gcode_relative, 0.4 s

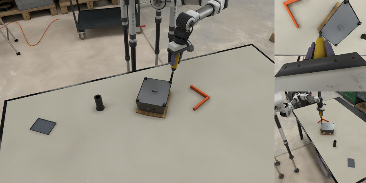R 706 -94 229, 1 -12 -99, 34 -93 12, 30. Base. Camera 1526 -526 954, -67 18 -72, 30 95 -4

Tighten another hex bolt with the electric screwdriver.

G91 G1 X0.1 Y-0.1 Z-1.1 A0.0 B0.0 C0.0 S20.2
